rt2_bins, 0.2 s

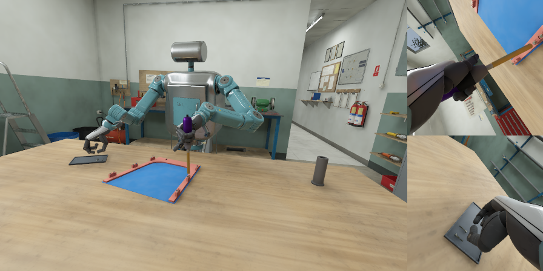R 633 -210 33, 7 6 -100, 76 -64 2, 0, tips 17 37 107, 18 58 108, 6 43 74. L 653 312 175, 71 61 -35, -64 77 5, 0, tips 65 -96 79, 21 -30 76, 5 -27 63. Base. Camera 1187 598 353, -89 -40 -24, -42 91 4

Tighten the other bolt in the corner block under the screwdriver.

0 128 128 128 128 128 128 255 128 128 128 128 128 128 128 128 128 128 131 126 124 126 128 254 128 128 128 128 128 128 128 128 128 128 128 128
